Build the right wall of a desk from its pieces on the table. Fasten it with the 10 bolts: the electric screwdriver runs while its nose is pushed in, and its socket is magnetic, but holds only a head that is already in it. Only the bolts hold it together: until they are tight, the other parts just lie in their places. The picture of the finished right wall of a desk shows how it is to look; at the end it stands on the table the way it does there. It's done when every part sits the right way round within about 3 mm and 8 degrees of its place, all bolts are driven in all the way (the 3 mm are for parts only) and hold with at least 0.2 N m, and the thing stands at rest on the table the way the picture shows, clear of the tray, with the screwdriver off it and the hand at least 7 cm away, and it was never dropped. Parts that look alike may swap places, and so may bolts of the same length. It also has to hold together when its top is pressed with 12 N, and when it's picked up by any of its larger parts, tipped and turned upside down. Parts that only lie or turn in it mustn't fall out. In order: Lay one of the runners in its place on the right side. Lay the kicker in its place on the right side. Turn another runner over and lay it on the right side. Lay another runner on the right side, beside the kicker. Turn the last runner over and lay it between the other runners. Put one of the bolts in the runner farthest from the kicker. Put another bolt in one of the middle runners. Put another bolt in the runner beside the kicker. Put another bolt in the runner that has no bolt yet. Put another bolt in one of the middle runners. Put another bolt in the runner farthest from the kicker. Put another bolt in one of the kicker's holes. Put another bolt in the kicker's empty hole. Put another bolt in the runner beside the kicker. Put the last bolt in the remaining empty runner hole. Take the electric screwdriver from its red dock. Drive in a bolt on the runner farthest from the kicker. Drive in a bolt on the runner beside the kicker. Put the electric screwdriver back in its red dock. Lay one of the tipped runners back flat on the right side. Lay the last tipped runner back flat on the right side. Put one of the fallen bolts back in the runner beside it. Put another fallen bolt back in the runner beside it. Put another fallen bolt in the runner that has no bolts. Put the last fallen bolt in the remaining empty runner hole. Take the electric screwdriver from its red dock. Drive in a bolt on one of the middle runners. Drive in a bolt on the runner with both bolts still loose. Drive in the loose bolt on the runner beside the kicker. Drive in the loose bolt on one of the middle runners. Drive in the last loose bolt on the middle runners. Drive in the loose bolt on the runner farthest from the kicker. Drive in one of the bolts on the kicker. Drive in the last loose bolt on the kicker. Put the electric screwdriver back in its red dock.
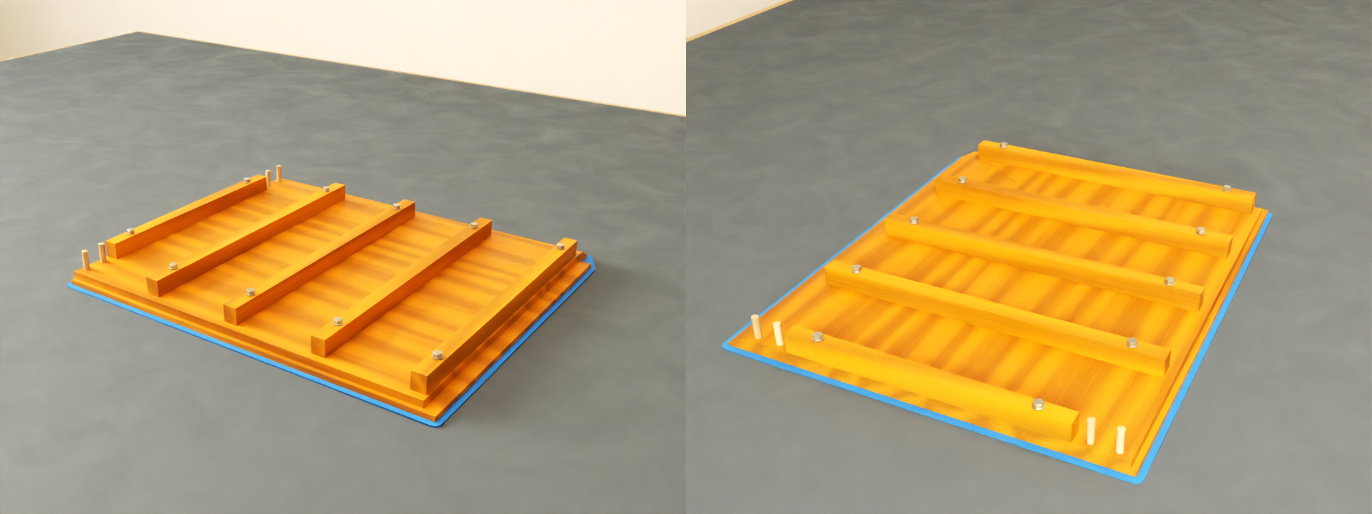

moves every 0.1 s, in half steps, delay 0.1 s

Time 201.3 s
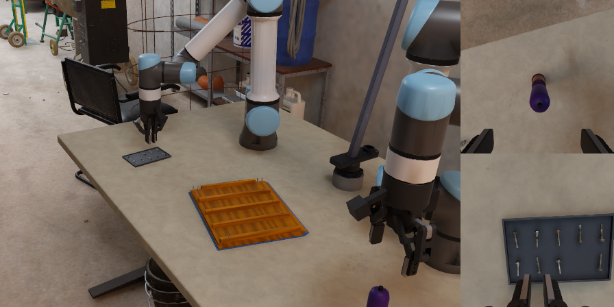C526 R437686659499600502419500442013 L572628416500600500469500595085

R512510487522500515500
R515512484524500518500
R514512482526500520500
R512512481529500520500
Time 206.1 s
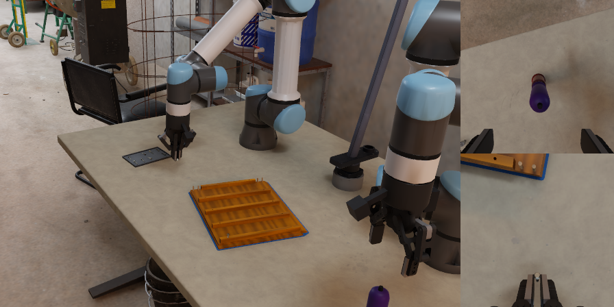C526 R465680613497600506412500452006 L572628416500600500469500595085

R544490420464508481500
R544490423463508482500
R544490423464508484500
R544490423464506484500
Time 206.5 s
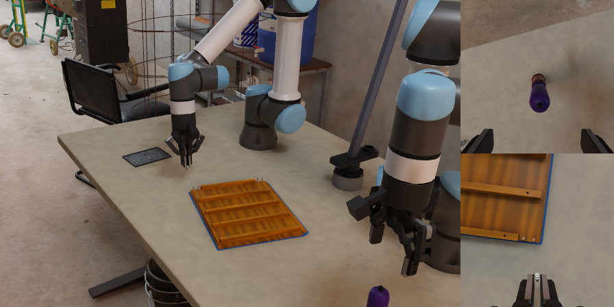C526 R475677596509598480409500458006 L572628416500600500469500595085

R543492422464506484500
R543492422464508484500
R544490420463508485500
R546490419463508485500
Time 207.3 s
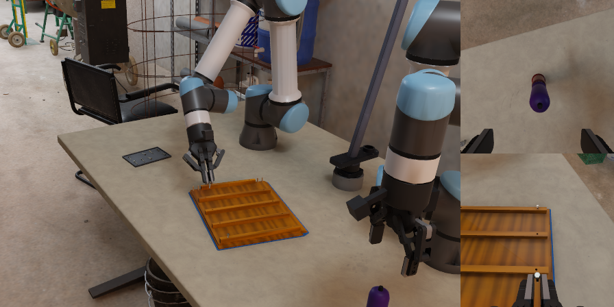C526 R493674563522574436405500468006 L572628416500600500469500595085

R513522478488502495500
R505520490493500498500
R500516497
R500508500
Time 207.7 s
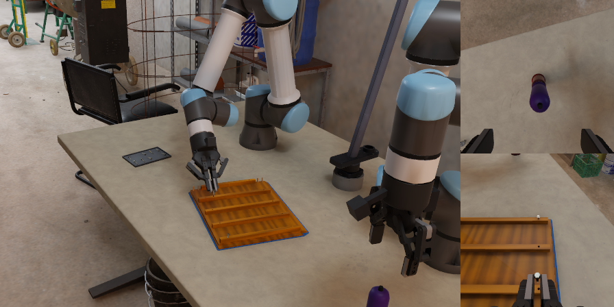C526 R495678559523568431405500468006 L572628416500600500469500595085

hold
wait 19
R500502500
R497508500
R497516500
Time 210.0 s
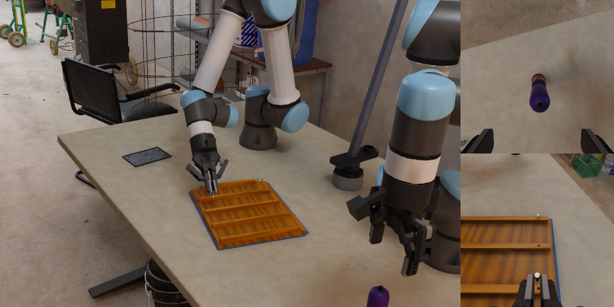C526 R495679559523568430405500469006 L572628416500600500469500595085

R497526500
R497532500
R499532501
R501528501
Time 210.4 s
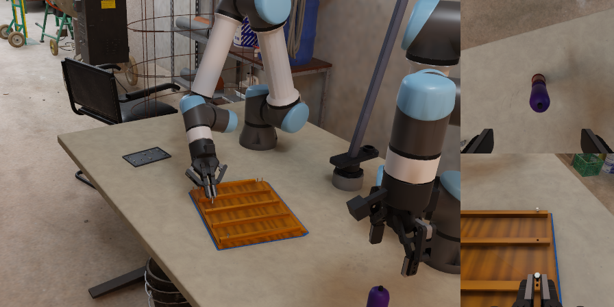C526 R494684559523568431405500468006 L572628416500600500469500595085

R500520500
R500514500
R500508500
hold
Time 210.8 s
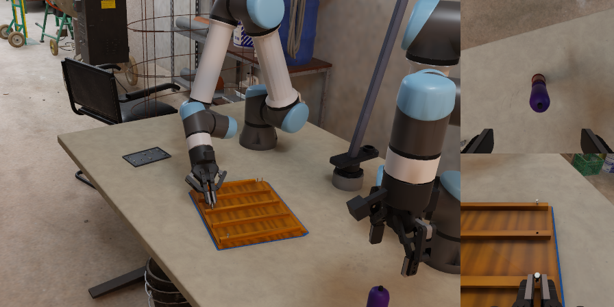C526 R494689559523568430405500468006 L572628416500600500469500595085

R500502500
hold
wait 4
R500502500
R500504500
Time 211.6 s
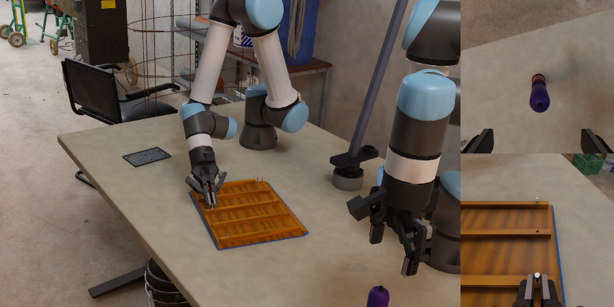C526 R494689559523568430405500469006 L572628416500600500469500595085

R500506500
R500506500
R500506500500500500514
R500504500500500500507
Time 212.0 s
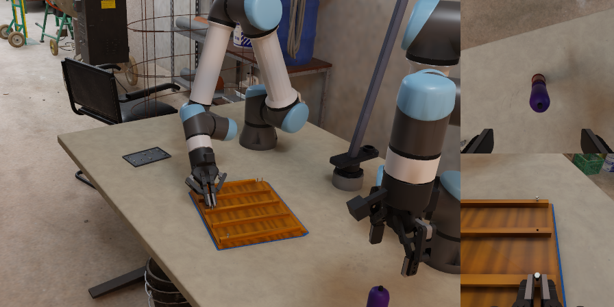C526 R494690559523568430405500469006 L572628416500600500469500595085

hold
hold
hold
hold
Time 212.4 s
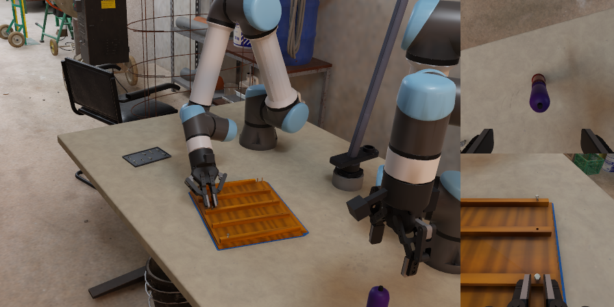C526 R494691559523568430405500468013 L572628416500600500469500595085

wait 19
R500498500
R499490501
R498482504
R497470511
R492462521503500500500
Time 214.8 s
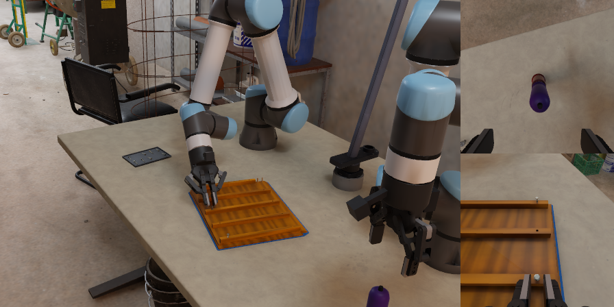C526 R494689560523568430405500469013 L572628416500600500469500595085

R481464536507498502500
R468474555511496503500
R460486573515494505500
R457494584517494507500
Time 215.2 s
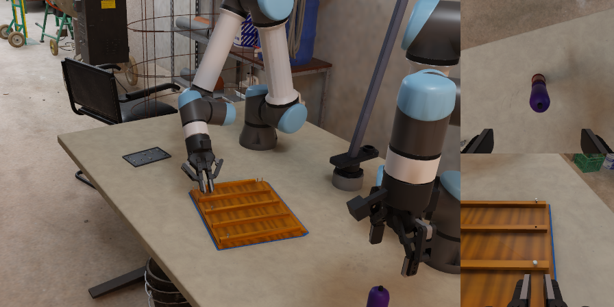C526 R490682568523571433405500467013 L572629416499600500469500595085

R454500589519492507500
R452504591522492507503
R451502592521492508500
R452500591521492508495
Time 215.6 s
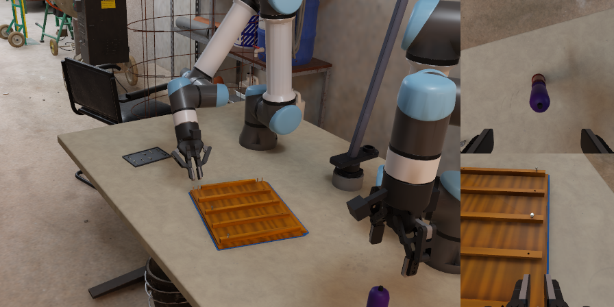C526 R481681587522580444407500463017 L572628416499600500469500595085

R452500591521492508500
R451500592521492508500
R451500589522494510500
R449502590522494510500
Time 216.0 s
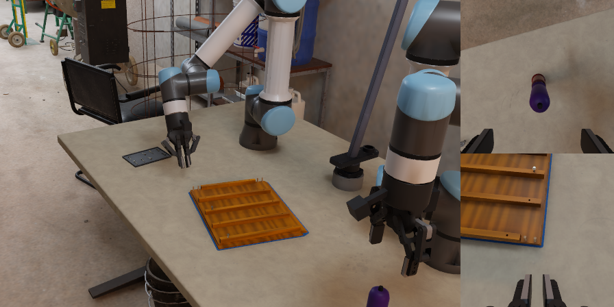C526 R471681606520587456409500458012 L572628416499600500469500595085

R452502591521492508500
R451502592521492508500
R449502593521492511503
R449502590521492511503
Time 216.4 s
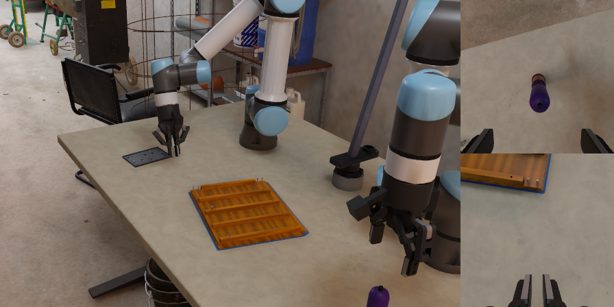C526 R460682626516594469412500453012 L572628416499600500469500595085

R449502590521494511495
R449502590519494510500
R448500592519492510500
R446500590521492511500
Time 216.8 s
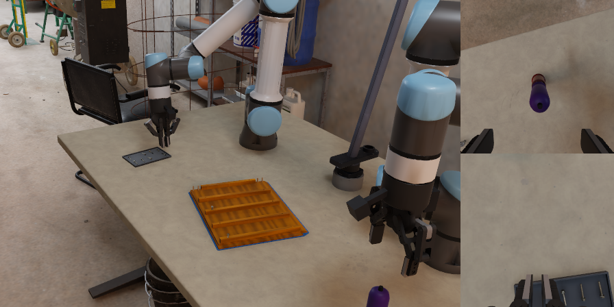C526 R450682646510598482414500449011 L572628416499600500469500595085

R451502586519494512500
R455506582518494511500
R463512570514494509500
R473516551511496506500
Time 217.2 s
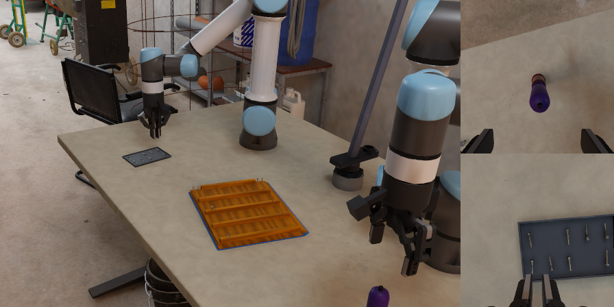C526 R440682664504600495417500444010 L572628416499600500469500595085

R484516527507498505500
R492514512
R498508504
hold
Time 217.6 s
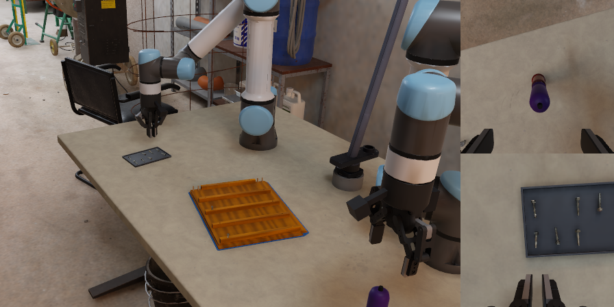C526 R436685672501600499418500442010 L572628416500600500469500595085

R500500500501500501500
hold
hold
hold
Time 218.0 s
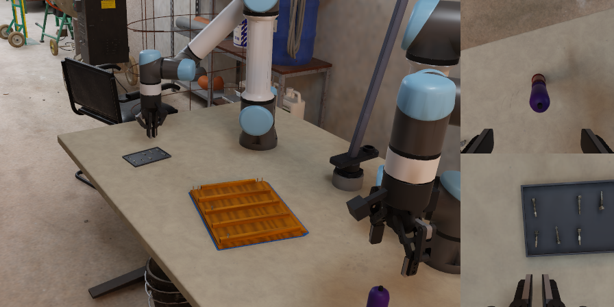C526 R436686672500600500418500442010 L572628416500600500469500595085

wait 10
R501500499504500502500
R503502497507500505500
R503506492511500509500
R506510486520500514500
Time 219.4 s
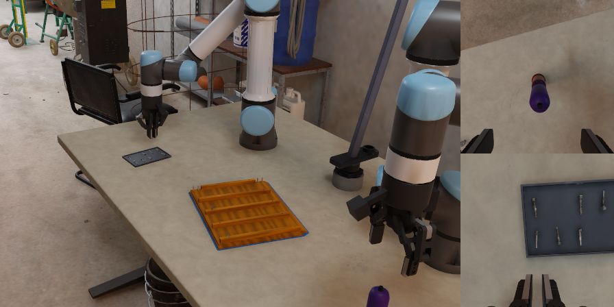C526 R437686671498600503418500443010 L572628416500600500469500595085

R511512482526500517500
R514512482526500520500
R514514482527500521500
R514514482529500520500
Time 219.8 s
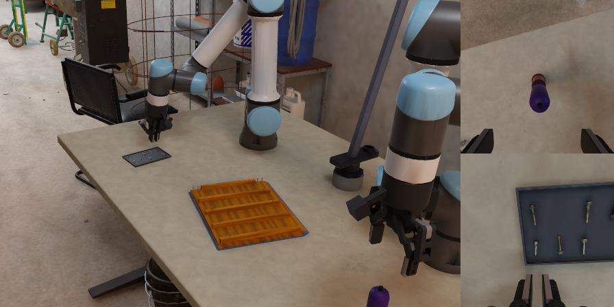C526 R439689668485597521418500443010 L572628416500600500469500595085

R514514482529500520500
R514512482529500520500
R512512484524500518500
R508514485522500515500
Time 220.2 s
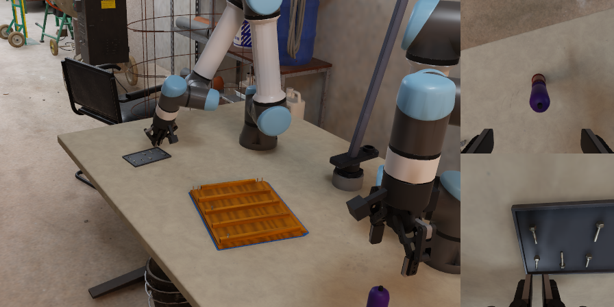C526 R442691664471587541418500443010 L572628416500600500469500595085

R506514489515500511500
R503514495508500506500
R501512499
R501510499503500500500
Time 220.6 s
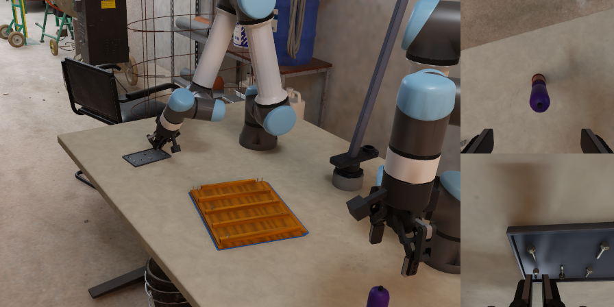C526 R443694662466580549418500443010 L572628416500600500469500595085

R501506499
hold
R501504501
hold
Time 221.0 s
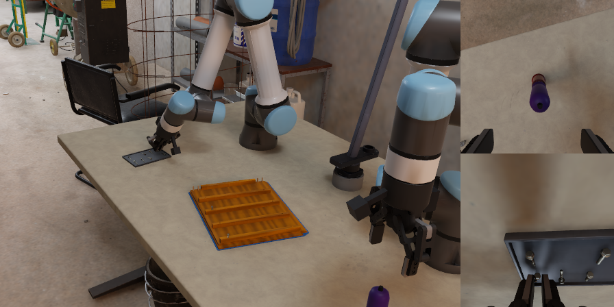C526 R443695662465579550418500443010 L572628416500600500469500595085

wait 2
R501502501499500499495
R501502501499500499495
R501502501500500500495
hold
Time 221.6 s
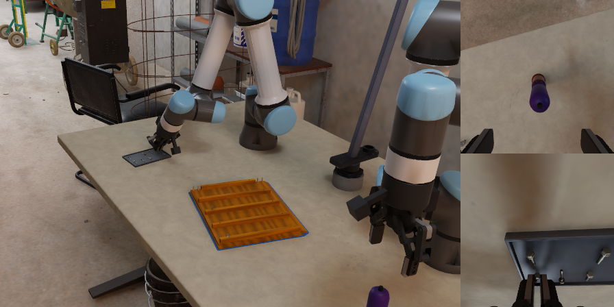C526 R443695662465580549418500442006 L572628416500600500469500595085

hold
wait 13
R500494500
R500484500
R501468499499500499500
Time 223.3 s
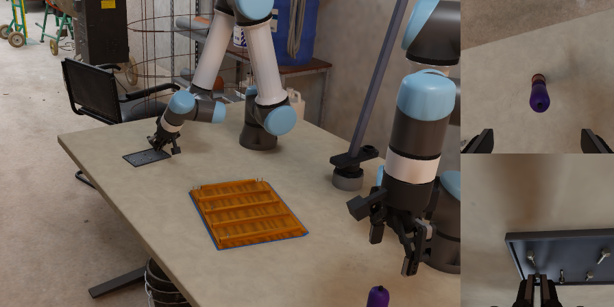C526 R443694662465580549418500442006 L572628416500600500469500595085

R505458493496502496500
R511456479492502494500
R518460463485504489500
R529472448478506485500
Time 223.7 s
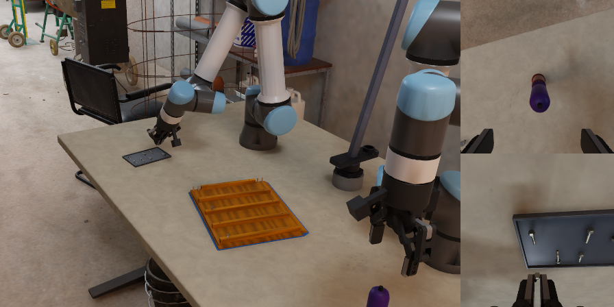C526 R444686660467582547418500443006 L572628416500600500469500595085

R536482436473506481500
R541488432470506478500
R541490429467508478500
R541490426466508480500
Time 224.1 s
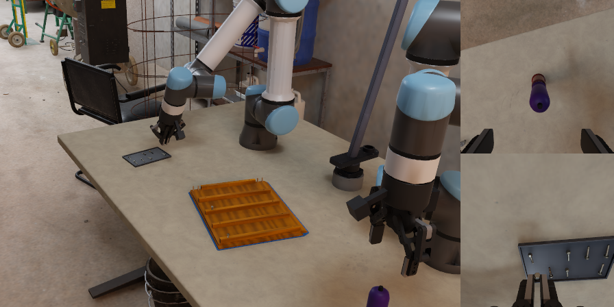C526 R451682647480592533415500447006 L572628416500600500469500595085

R544490426466508480500
R543490425466508480500
R543492425466506480500
R541492426464506481500
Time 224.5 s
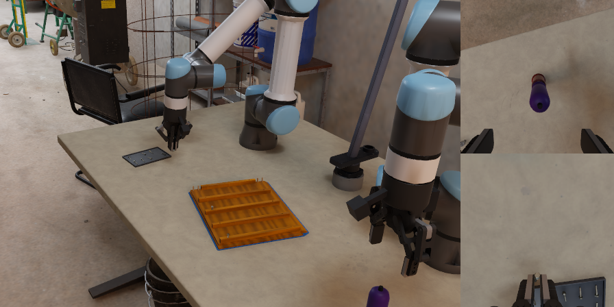C526 R461680631494599510412500452006 L572628416500600500469500595085

R540490427466508482500
R540490424464508481500
R540490422464506481500
R540490422463506482500
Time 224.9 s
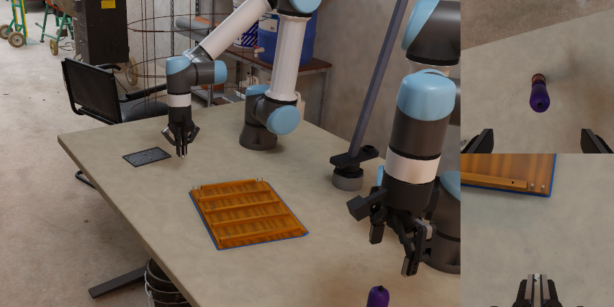C526 R469678615507599486410500457006 L572628416500600500469500595085

R540490422464508484500
R539490423464508484500
R541490423463508485500
R538490426463508485500
